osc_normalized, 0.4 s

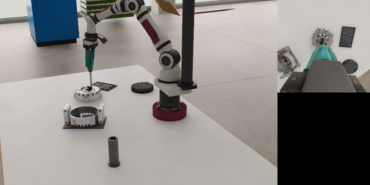R 302 -380 958, 10 -12 -99, -78 -62 0, 31. Camera 748 1583 1561, -32 -87 -36, -93 36 -2

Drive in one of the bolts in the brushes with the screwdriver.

[0.004, 0.008, -0.001, 0.000, 0.000, 0.000, 0.48]
